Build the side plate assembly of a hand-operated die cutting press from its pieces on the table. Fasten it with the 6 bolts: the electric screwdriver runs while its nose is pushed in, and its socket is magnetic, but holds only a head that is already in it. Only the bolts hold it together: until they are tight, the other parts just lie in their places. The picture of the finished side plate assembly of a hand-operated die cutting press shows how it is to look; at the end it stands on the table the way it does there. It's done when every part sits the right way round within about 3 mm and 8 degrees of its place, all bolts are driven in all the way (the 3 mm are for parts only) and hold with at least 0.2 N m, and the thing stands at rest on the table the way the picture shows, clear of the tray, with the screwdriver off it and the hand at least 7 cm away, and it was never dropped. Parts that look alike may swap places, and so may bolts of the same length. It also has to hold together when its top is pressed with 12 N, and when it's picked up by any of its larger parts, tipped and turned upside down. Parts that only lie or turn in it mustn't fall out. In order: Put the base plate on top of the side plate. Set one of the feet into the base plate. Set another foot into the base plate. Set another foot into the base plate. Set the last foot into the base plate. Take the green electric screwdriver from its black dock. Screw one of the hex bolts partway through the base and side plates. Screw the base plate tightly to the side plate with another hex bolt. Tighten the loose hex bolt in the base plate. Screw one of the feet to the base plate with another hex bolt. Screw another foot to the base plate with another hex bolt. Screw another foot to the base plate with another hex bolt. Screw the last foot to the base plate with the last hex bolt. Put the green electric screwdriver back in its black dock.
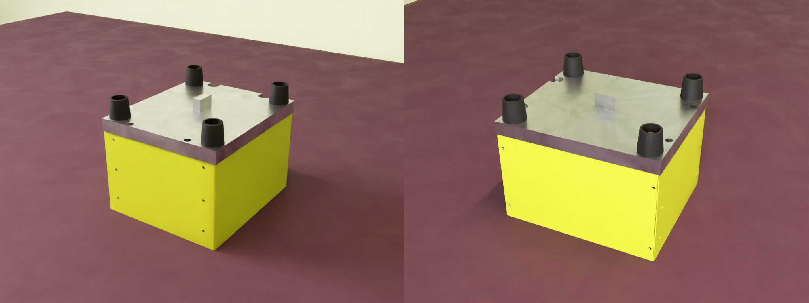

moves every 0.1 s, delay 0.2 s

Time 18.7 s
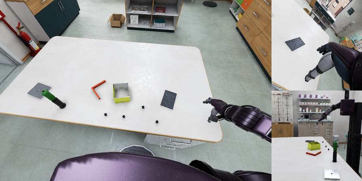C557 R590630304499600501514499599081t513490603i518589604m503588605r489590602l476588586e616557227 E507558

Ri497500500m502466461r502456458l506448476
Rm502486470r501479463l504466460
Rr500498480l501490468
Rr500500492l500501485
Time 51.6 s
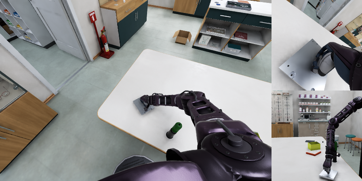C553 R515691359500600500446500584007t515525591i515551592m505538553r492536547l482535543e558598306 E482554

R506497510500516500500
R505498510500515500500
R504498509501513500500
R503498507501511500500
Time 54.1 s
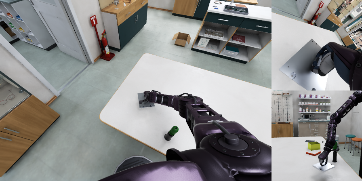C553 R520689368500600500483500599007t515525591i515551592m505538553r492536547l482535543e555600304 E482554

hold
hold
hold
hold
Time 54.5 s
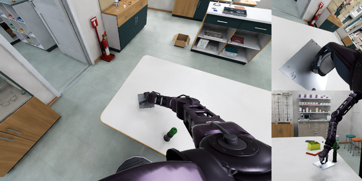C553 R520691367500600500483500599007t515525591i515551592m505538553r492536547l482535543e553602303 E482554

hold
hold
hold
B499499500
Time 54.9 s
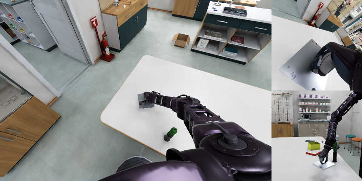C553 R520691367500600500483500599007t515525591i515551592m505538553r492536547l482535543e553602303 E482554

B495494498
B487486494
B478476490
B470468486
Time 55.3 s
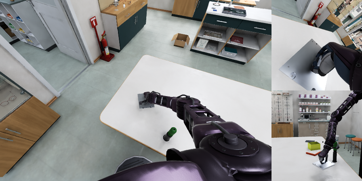C553 R521691367501600500483500599007t515525591i515551592m505538553r492536547l482535543e556602302 E482554

B465461483
B460457481
B458455481
B457454480
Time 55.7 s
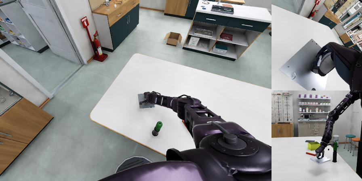C553 R520691367500600500483500599007t515525591i515551592m505538553r492536547l482535543e554602303 E482554

B459455481
B462459482
B468465485
B475472488
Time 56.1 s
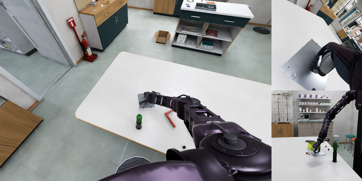C553 R519691368500600501483499599007t515525591i515551592m505538553r492536547l482535543e552602304 E482554

B483480492
B491490496
B495494498
B494489496
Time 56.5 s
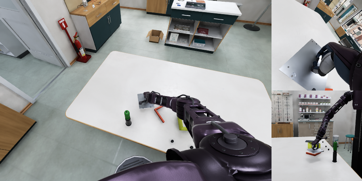C553 R519691368500600501483499599007t515525591i515551592m505538553r492536547l482535543e551602304 E482554

B488479492
B481469488
B475460485
B471452482
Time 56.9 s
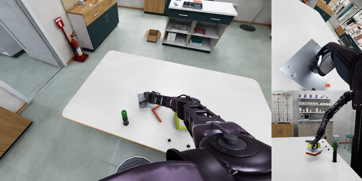C553 R521691367501600500483500599007t515525591i515551592m505538553r492536547l482535543e556602302 E482554

B468448481
B468447480
B468448480
B470451482
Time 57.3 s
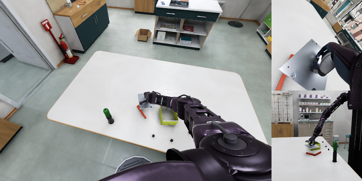C553 R520691367500600500483500599007t515525591i515551592m505538553r492536547l482535543e553602303 E482554

Rt501517490 B473456484
B478462486
B483472489
R497498500 B489482493
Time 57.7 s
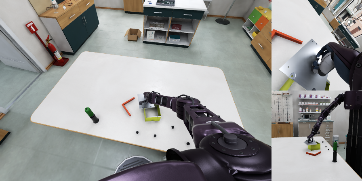C553 R519691368500600501483499599007t514525591i515551592m505538553r492536547l482535543e552602304 E482554

B496493497
hold
hold
hold
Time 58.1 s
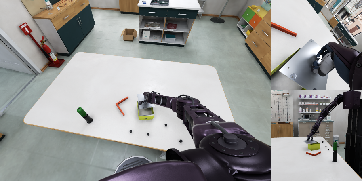C553 R519691367500600501483499598007t514525591i515551592m505538553r492536547l482535543e552602304 E482554

hold
hold
hold
hold
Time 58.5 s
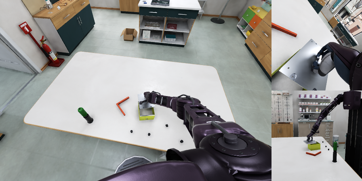C553 R520691367500600500483500599007t514525591i515551592m505538553r492536547l482535543e553602303 E482554

hold
hold
hold
hold
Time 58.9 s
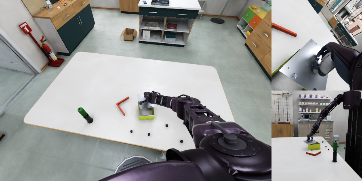C553 R520691367500600500483500599007t514525591i515551592m505538553r492536547l482535543e554602303 E482554

hold
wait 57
R499498498
R499498497
R498498495
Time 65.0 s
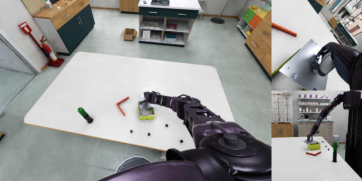C553 R520691367500600500483500599007t514525591i515551592m505538553r492536547l482535543e553602303 E482554

R498498493500501501500
R498498491
R498499489500501501500
R497499487500501501500
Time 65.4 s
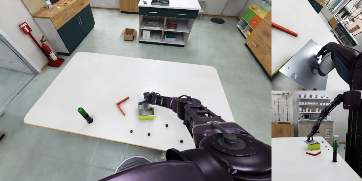C553 R519691366499600500483500599007t514525591i515551592m505538553r492536547l482535543e555603302 E482554

R496499486500501501500
R496499485499501501500t502517490
R497500485499501502500
R497499486500501502500
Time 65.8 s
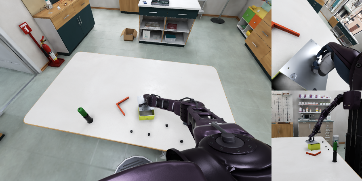C553 R518691361498600500485500599007t514525591i515551592m505538553r492536547l482535543e558604300 E482554

R497499487500502501500
R497499488500502501500
R498500489
R498500492500500501500
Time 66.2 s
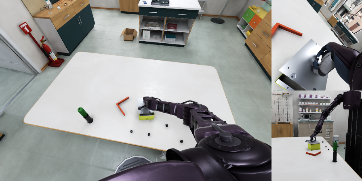C553 R517692356496600499487500599007t514525591i515551592m505538553r492536547l482535543e560606297 E482554

R499501494
R499500496
R499499497
hold
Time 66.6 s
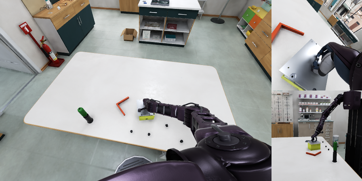C553 R517693353495600499487500599007t514525591i515551592m505538553r492536547l482535543e561606295 E482554

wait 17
R499498499
hold
R498499498
R498499498499500501500
R499500498
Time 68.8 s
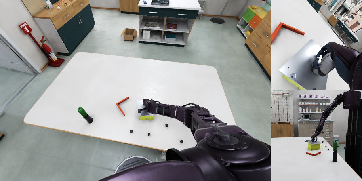C553 R517693353495600499487500599007t514525591i515551592m505538553r492536547l482535543e561607295 E482554

hold
R499499499
R499499499
hold
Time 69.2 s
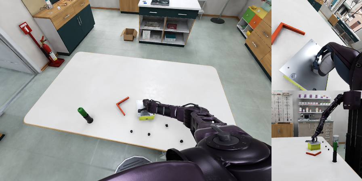C553 R516694353494600498487501599007t514525591i515551592m505538553r492536547l482535543e561607295 E482554

hold
R499498499
hold
hold
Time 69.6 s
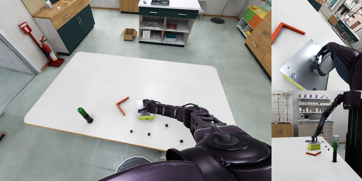C553 R516694353494600498487501599007t514525591i515551592m505538553r492536547l482535543e560607295 E482554

hold
hold
hold
hold
R500499499
hold
hold
Rt502518490i504483489
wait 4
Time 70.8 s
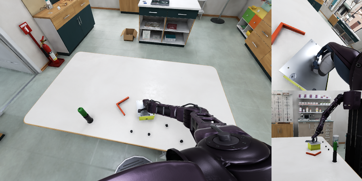C553 R516694353494600498487501599006t515526591i515550592m505538553r491536547l482535543e560607295 E482554

R499501499t501510495i502491495
Rt499500500i500499500
Rt500498500i500502500
Rt500495500i499504500
Rt499491500i498511500m500499502r500499502l500499502
Rt500493500i499510500m500500505r500498505l500498504
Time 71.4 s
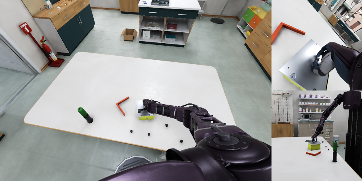C553 R516695353494600498487501599009t514524591i515552592m505538553r491536547l482535543e560607296 E482554

Rt499497500i499508500m500500505r500498505l500498505
R500500499i500505499m500500505r500499505l500499504
Rm500499504r500500504l500500503
Rm500499503r500500503l500500502
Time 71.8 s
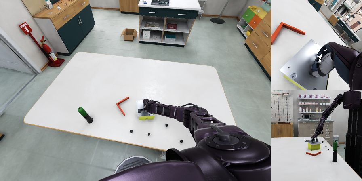C553 R516695353494600498487501599020t514518591i514562591m505537559r492534552l482533548e560607296 E482554

R500498499i500498500m500500502
R500495499
R499490499i500497501
R498484500
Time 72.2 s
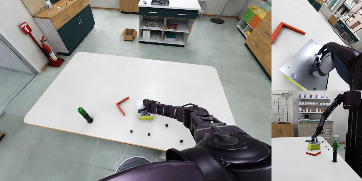C553 R517694353494600498487501599019t513518591i514562591m505537562r492534555l482533550e561607295 E482554

R499482500
R500483500
R500487500
hold
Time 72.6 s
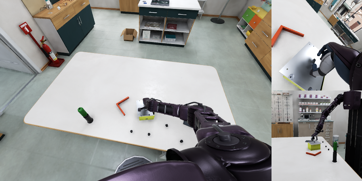C553 R517688353494600499487501599018t513518591i514560592m505537562r492534555l482533550e565604296 E482554

R499498499
hold
hold
hold
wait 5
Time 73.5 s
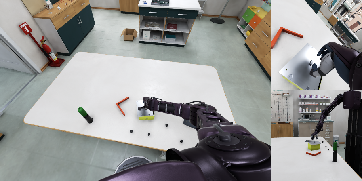C553 R516686353494600498487501599018t513518591i514560592m505537562r492534555l482533550e566603297 E482554

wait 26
R499499499e503499503
hold
Re506503503
hold
Re509507502
R500498500e510508502
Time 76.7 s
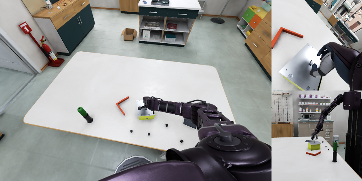C553 R516684353494600498487501599018t513518591i514560592m505537562r492534555l482533550e568602298 E482554

Re511510503
Re510508503
Re509509503
Re509510503
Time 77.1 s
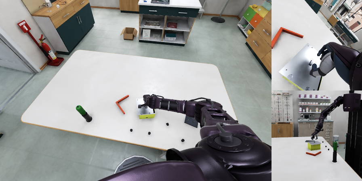C553 R517677353494600499487501599018t513518591i514560592m505537562r492534555l482533550e571599299 E482554

Re509511503
Re510512503
Re510512503
Re509513503
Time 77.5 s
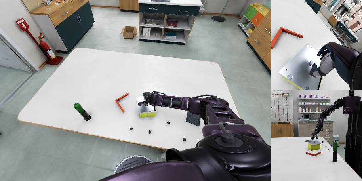C553 R517669353494600499487501599018t513518591i514560592m505537562r492534555l482533550e575595300 E482554

Re509513503
Re508513503
Re508513503
Re507513502
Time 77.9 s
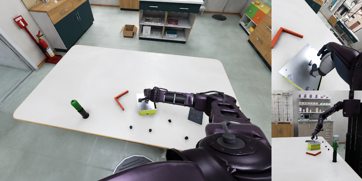C553 R516659353494600499487500599018t513518591i514560592m505537562r492534555l482533550e578590301 E482554

Re506513502
Re506512502
Re505511503
Re505511502
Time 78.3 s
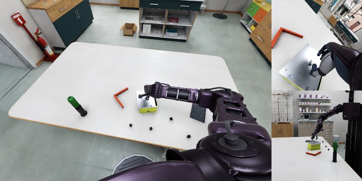C553 R517649353494600499487501599018t513518591i514560592m505537562r492534555l482533550e581586302 E482554

Re504511502
R499500499
Re503509501
hold
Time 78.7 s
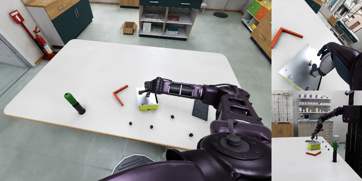C553 R517641353494600499487501599018t513518591i514560592m505537562r492534555l482533550e583582303 E482554

Re503509502
R499500500
hold
Re502504501
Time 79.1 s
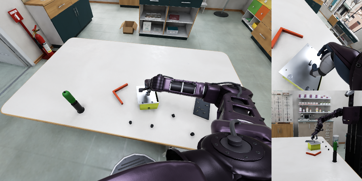C553 R517636353494600499487501599018t513518591i514560592m505537562r492534555l482533550e583580303 E482554

hold
hold
hold
hold
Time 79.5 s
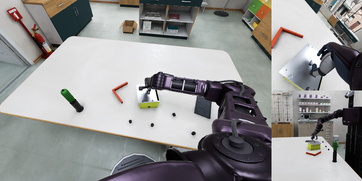C553 R516634353494600499487501599018t513518591i514560592m505537562r492534555l482533550e584579303 E482554

hold
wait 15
Rt501499501i500502502
Rt501494508i499509509
Rt501483513i498519513
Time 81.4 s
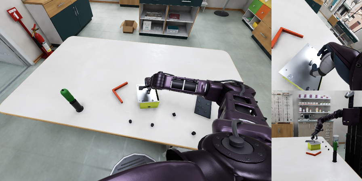C553 R516634353494600499487501599019t514518591i514561592m505537562r492534555l482533550e584579303 E482554

Rt500476510i499521509
Rt499480504i500515502
Ri501509499
Rt499495499
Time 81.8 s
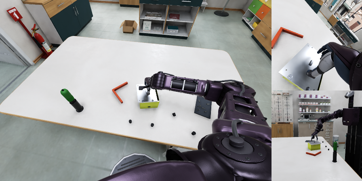C553 R516634353494600499487501599054t514495604i512585605m505537562r492534555l482533550e584579303 E482554

hold
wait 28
Rt500501501i500498501
R499499501501498499500
R500497503502495498500t500503501i500499500
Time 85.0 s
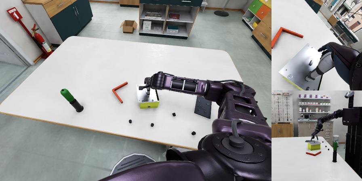C553 R516634353494600499487501599061t513490603i513589604m505537562r492534555l482533550e584579303 E482554

R500495508502491496500t500505501i500496501
R500493512503487493500t500508502i500493502
R500491517504482491500t500522503i500480503m500500498r500500498l500500498
R500490521505478490500t501539499i502464499m500500497
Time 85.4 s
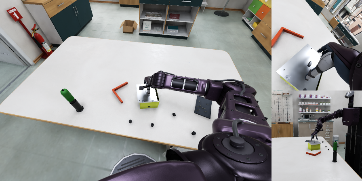C553 R517633355498600500479499598053t513494605i513583606m505537562r492534555l482533550e583577305 E482554

R500489522505477490500t501537496i502466496r500500497l501500498
R501489519505479490500t503537486i503467486m500500497l501501498
R501491514504484492500t499475499i498527498m500500503r500500502l500500501
R500494509503489495500t499466501i497535501r500500502l500499502
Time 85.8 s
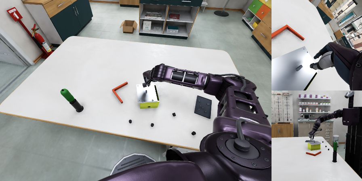C553 R518629364511599508451498587000t514533604i515544605m505537559r492534553l482533548e582573307 E482554

R499497504502494498500t499468502
Rm500500501r500500501l500500502
Rr500500501l500500501
R499499499
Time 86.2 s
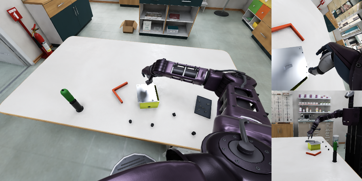C553 R518627368515598514439498579041t513503605i513576605m505537562r492534554l482532549e582572308 E482554

hold
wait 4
B500502498
B502508493
B504518485
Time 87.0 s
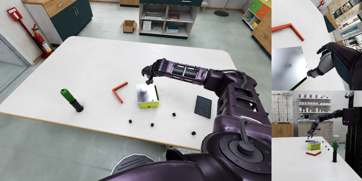C553 R518627368515598514439498579044t512501604i513577605m505537562r492534555l482533550e581572308 E482554

R497499499500500499500 B506528476
B507537467
B510544460
B512551454
